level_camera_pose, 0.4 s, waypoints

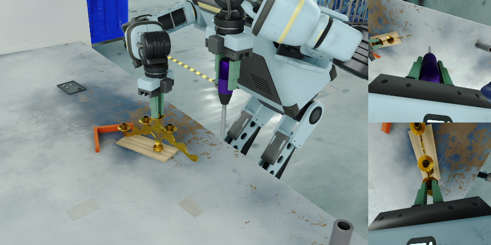R -77 545 1052, 0 100 0, 55 0 84, 13. L 100 366 867, 0 100 1, 55 1 -84, 36. Base. Camera 1442, 0 48 88, 100 -1 0
R481636513500600500555500584013 L525592467500600501555501416036 B500500500

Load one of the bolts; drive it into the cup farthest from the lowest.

R481636513500600500554500584027 L525591467500600501555501416000
